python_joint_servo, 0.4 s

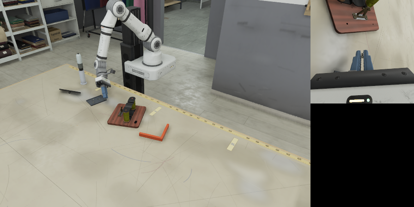R joints 104 40 121 97 46 -35, 89 -536 66, 61 -47 -63, 13 -73 67, 6. Torso joints 455. Base. Camera 1087 -1347 844, -50 67 -55, 80 60 0
arm.servo_j([1.811, 0.705, 2.106, 1.694, 0.801, -0.609])
arm.gripper.move(0.006)
torso.move(0.455)
base.move(0.000, 0.000, 0.000)

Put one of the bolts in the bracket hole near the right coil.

arm.servo_j([1.721, 0.673, 2.052, 1.467, 0.733, -0.845])
arm.gripper.move(0.000)
